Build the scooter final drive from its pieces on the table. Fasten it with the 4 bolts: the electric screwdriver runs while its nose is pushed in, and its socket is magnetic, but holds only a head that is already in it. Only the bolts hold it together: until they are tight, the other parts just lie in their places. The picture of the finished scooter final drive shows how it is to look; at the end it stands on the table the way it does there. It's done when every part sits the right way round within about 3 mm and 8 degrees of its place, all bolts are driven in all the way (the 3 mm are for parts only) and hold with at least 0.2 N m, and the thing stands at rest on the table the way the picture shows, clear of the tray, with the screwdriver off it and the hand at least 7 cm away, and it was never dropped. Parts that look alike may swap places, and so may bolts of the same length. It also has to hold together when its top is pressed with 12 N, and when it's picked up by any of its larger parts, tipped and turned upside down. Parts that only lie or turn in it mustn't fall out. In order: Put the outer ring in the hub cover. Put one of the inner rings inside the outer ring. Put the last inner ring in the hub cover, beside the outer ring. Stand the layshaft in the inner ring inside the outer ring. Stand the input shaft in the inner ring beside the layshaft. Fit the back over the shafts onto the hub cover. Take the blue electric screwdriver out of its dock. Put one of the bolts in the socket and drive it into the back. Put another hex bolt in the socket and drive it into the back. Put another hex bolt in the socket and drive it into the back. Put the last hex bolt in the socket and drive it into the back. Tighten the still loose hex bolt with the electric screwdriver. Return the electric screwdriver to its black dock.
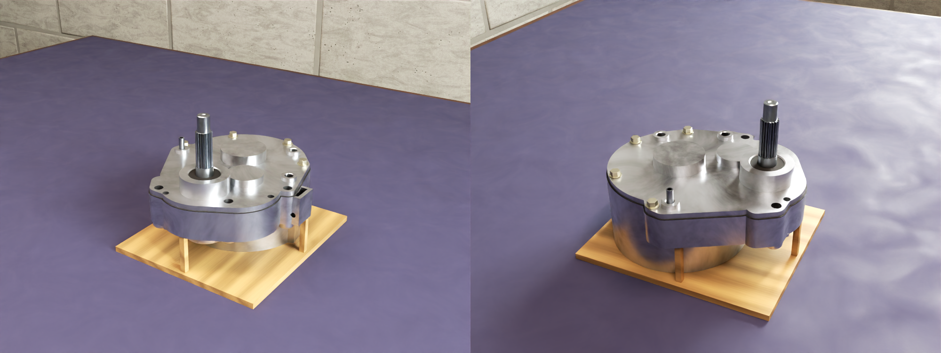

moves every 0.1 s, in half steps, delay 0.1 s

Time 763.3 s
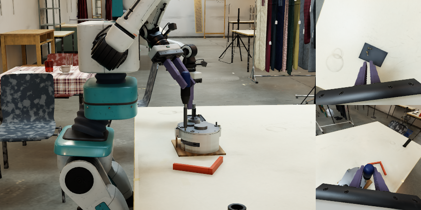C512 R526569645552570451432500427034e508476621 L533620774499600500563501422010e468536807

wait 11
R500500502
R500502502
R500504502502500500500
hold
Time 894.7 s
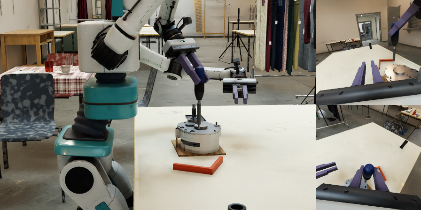C512 R537564636547570447425500433034e511477609 L575586659488521403401500512020e517571762

R496510500
R498512500
R498512500
R498510500
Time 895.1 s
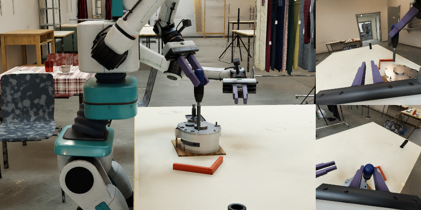C512 R536566636548570447425500433034e511477610 L575586659488521403401500512020e517571762

R500508500
R500508502
R498508502
R498506500
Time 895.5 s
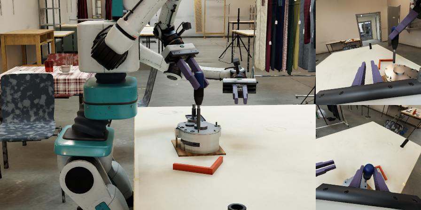C512 R536569636548570447425500433034e513478611 L575586659488521403401500512020e517570762

R500504500
hold
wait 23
R500500500
R500502500
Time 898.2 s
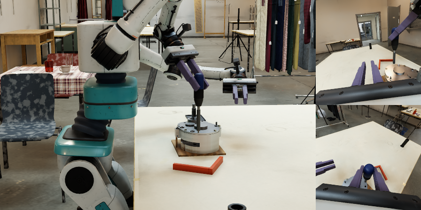C512 R536570636548570447425500433034e513479611 L575586659488521403401500512020e517571762

R500502500
R500504500
R500504500
R500506500
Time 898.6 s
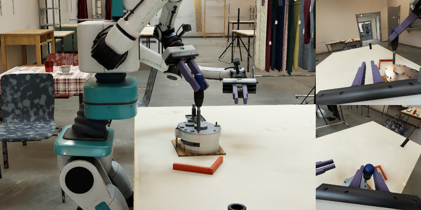C512 R536570636548570447425500433034e513479612 L575586659488521403401500512020e517570762

R500508500
hold
hold
hold
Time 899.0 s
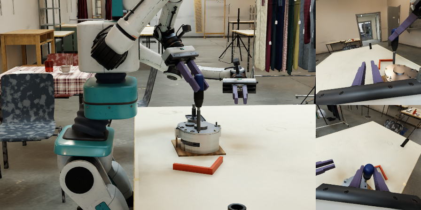C512 R536571636548570447425500433034e514479612 L575586659488521403401500512020e517570762

hold
hold
R500506500
hold
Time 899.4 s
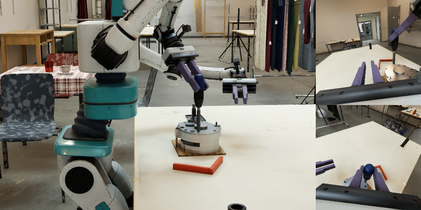C512 R536571636548570447425500433034e514479612 L575586659488521403401500512020e517571762

hold
hold
R500506500
hold
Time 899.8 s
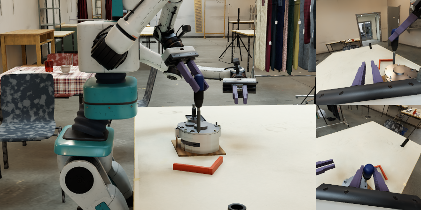C512 R536571636548570447425500433034e514479612 L575586659488521403401500512020e517571762

R500506498
hold
R500506500
hold
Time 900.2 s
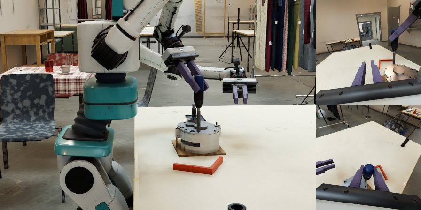C512 R536571636548570447425500433034e514479612 L575586659488521403401500512020e517571762

hold
R500506500
hold
hold
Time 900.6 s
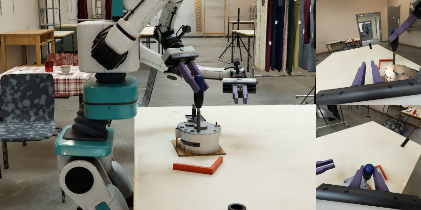C512 R536571636548570447425500433034e514479612 L575586659488521403401500512020e517571762

hold
R500506500
hold
hold
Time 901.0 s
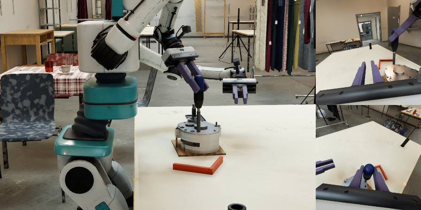C512 R536571636548570447425500433034e514479613 L575586659488521403401500512020e517571762

R500506500
hold
R500506500
R500508500
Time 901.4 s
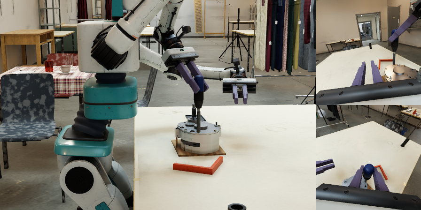C512 R536572636548570447425500433034e514479613 L575586659488521403401500512020e517570762

hold
hold
hold
R498506500
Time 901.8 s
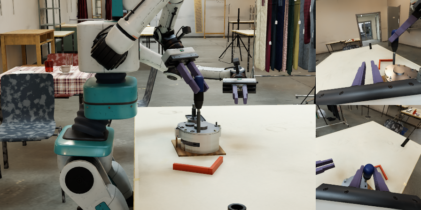C512 R536572636548570447425500433034e514480613 L575586659488521403401500512020e517570762

R500508500
hold
hold
hold
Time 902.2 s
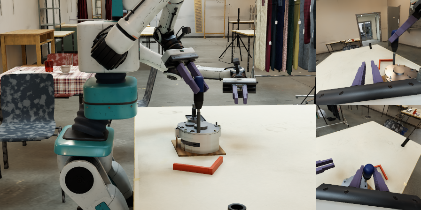C512 R536572636548570447425500433034e514480613 L575586659488521403401500512020e517570762

R498506500
hold
hold
R500508500
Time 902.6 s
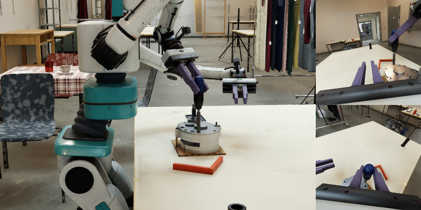C512 R536572636548570447425500433034e514480613 L575586659488521403401500512020e517571762

hold
hold
hold
hold
hold
R500508500
hold
hold
R500508500
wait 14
R500504500
R500500500
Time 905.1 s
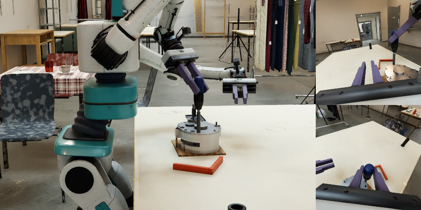C512 R536573636548570447425500433034e514480613 L575586659488521403401500512020e517571762

R500494500
R500486502
R500478502
R500466502
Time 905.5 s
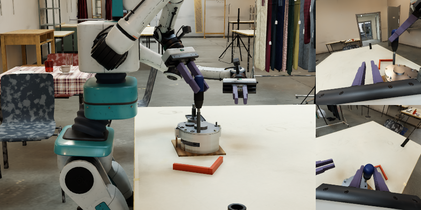C512 R536571636547570447425500433034e513479611 L575586659488521403401500512020e517571762

R498468500
R500474498
R500482500
R500490500
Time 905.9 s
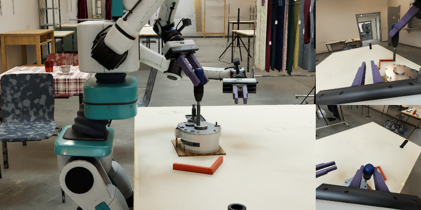C512 R536564636547571447425500433034e511477608 L575586659488521403401500512020e517570762

hold
R500498500
hold
hold
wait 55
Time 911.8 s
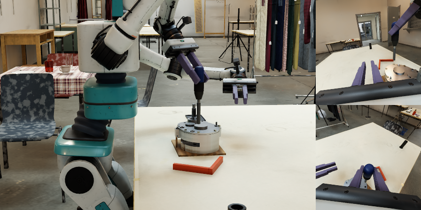C512 R536564636547570447425500433034e511477608 L575586659488521403401500512020e517571762

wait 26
R504498504500498500500 L499498506
R513498511500496500500 L497496516
R526498525500492500500 L493492533
R537500536500486500500 L487490549e486488539
R548504549500482500500 L482482567
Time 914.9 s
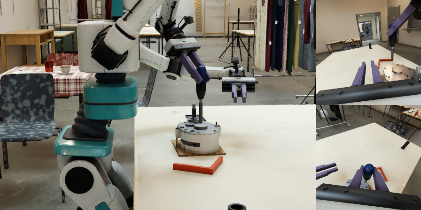C512 R539564639549571449428500431034e512477609 L574585662488521403401500512020e515570765

R558506562500478500500e513512529 L478476582
R558506562500478498500 L477478592
R551504553500480498500 L479482594500502502500
R539504538500484500500 L479488592
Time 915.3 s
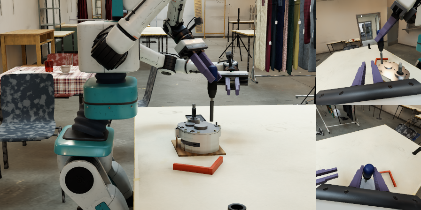C512 R553565652557570457440500420034e516481616 L569581682489521403401500511020e506566780

R528502525500490500500 L475492590
R515500513 L476496580
L480498562
L486500545
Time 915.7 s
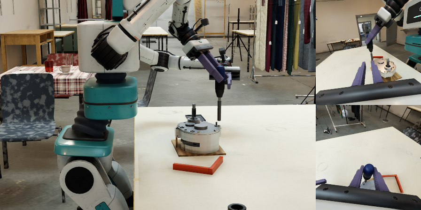C512 R558566657559570461445500417034e517483617 L565579699488521403401500512020e500564787

L489504529
L493502515
L497500506
hold
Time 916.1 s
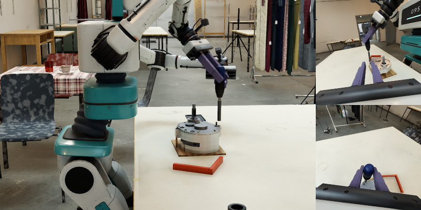C512 R558566657559570461445500417034e517483617 L562579707488521403401500512020e497564790

hold
hold
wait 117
R500504500
R500508500
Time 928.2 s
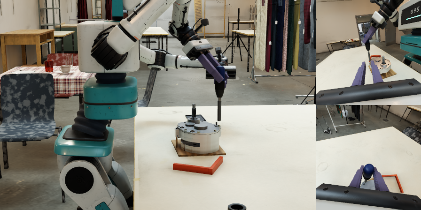C512 R558566657559570461445500417034e517483617 L562579707488521403401500512020e497564790

R500512502
R500514502
R500510502
R500506502
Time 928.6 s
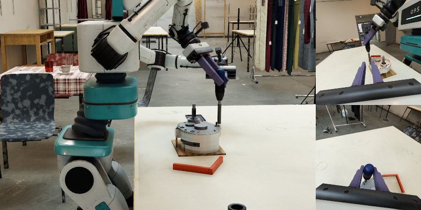C512 R558569657559570461445500417034e518484618 L562579707488521403401500512020e497564790

hold
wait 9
R498500500
R498502500
R500502500
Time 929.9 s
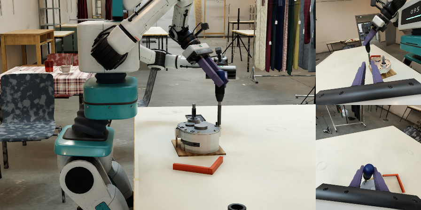C512 R558570657559570461445500417034e518484619 L562579707488521403401500512020e497564790

R500504500
R498506500
R498508500
R500508498
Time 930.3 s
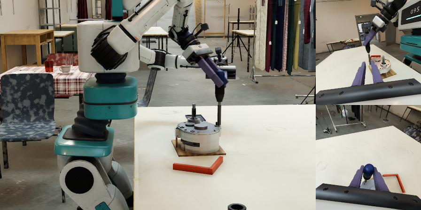C512 R558570657560570461445500417034e518485619 L562579707488521403401500512020e497564790

R500508498
R500508498
R500508500
R500508500
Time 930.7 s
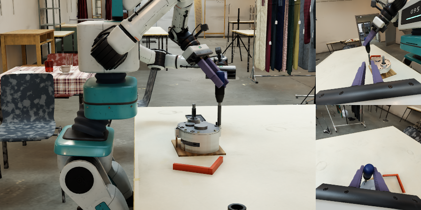C512 R558571657559570460445500417034e518485619 L562579707488521403401500512020e497564790

hold
hold
R500504502
hold
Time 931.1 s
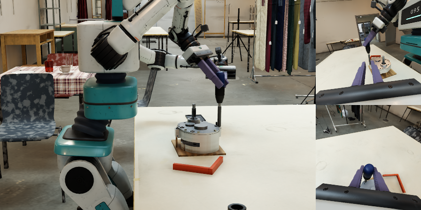C512 R558571657559570460445500417034e519485620 L562579707488521403401500512020e497564790

R500504500
R500506500
hold
R500506498
hold
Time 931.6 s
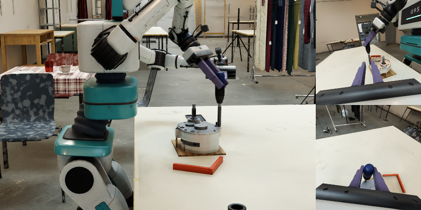C512 R558572657559570460445500417034e519485620 L562579707488521403401500512020e497564790

hold
hold
R502506500
hold
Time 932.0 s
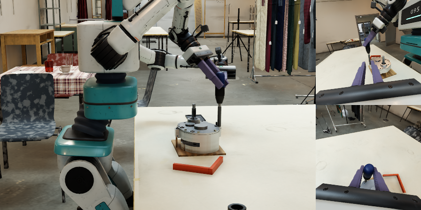C512 R558572657559570461445500417034e519485619 L562579707488521403401500512020e497564790

hold
hold
hold
hold
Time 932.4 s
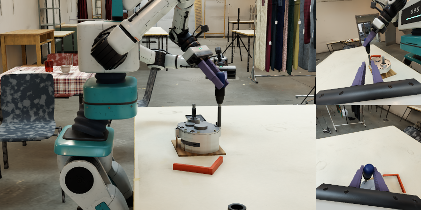C512 R558572657559570461445499417034e519485620 L562579707488521403401500512020e497564790

R500506500
hold
R500506500
R500506502
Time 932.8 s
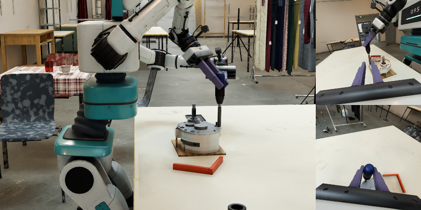C512 R558572657559570460445500417034e519485620 L562579707488521403401500512020e497564790

hold
R500506500
hold
hold
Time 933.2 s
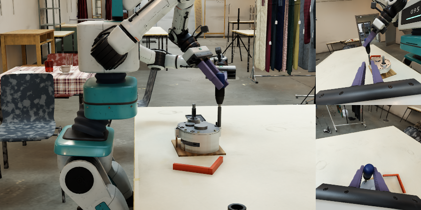C512 R558572657560570461445500416034e519485620 L562579707488521403401500512020e497564790

hold
R500506500
hold
hold
R500506500
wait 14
R500504500
R500502500
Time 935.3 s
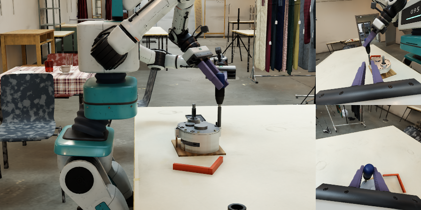C512 R558572657559570460445500417034e519485620 L562579707488521403401500512020e497564790

R500496500
R500490500
R500482500
R500468500
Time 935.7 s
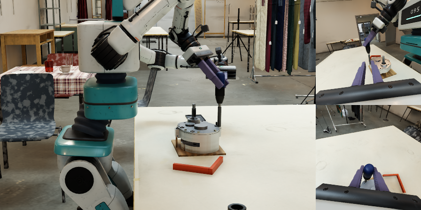C512 R558570657559570461445500417034e518485619 L562579707488521403401500512020e497564790

R500464502
R500468504
R500474502
R500480500
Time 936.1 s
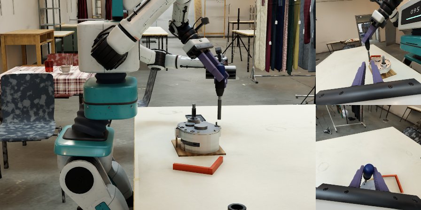C512 R558564657559571461445500417034e517483617 L562579707488521403401500512020e497564790

hold
hold
hold
hold
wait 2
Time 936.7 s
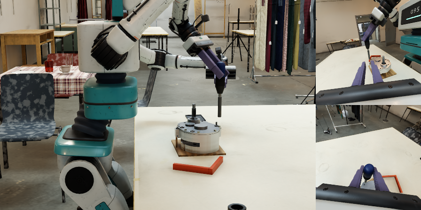C512 R558563657559570461445500417034e516482616 L562579707488521403401500512020e497564790

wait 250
R499498494
R495498486
R495498467500504500500
R495498451500506500500 L500500500
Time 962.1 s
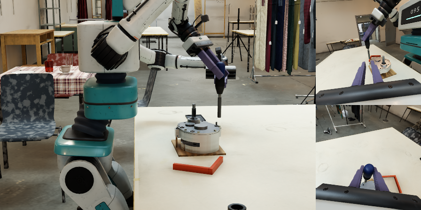C512 R557563654559570460444500417034e516481613 L562579707488521403401500512020e497564790

R494498433500508500500e487490447
R494496417500510500500
R493496407500510500500
R491496399500510500500
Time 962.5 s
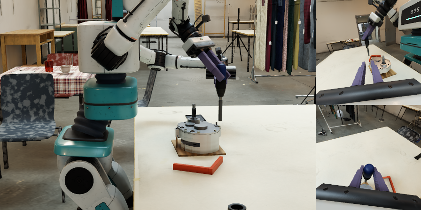C512 R556562636556571457439501421034e513480599 L562579707488521403401500512020e497564790

R494498397498510500500e474500417
R495498399498512500500
R495496403498512500500
R493494405500512500500
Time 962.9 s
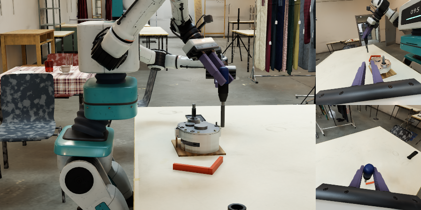C512 R555562617553570453434501425034e508481584 L562579707488521403401500512020e497564790

R493494407500510500500
R491496407498510500500e466544410
R491496405498512500500
R493498407498512502500e460562416
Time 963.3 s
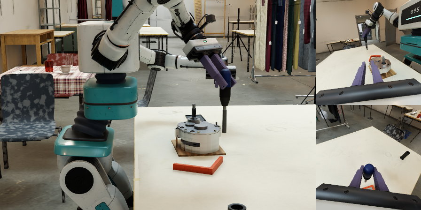C512 R554561596550571449428501430034e500488565 L562579707488521403401500512020e497564790

R492494409498510500500
R490494409498510500500
R489494407498510500500e448584431
R491496405500512500500e450602437
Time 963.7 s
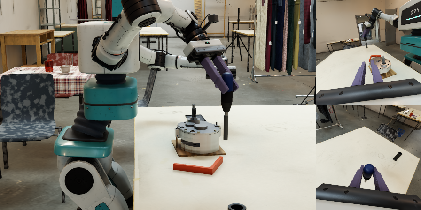C512 R552561575545571446423500436034e489502547 L562579707488521403401500512020e497564790

R491498401500512500500 Le500494500
R491496405498510500500e445588463
R489492407498510498500
R489494405498512500500
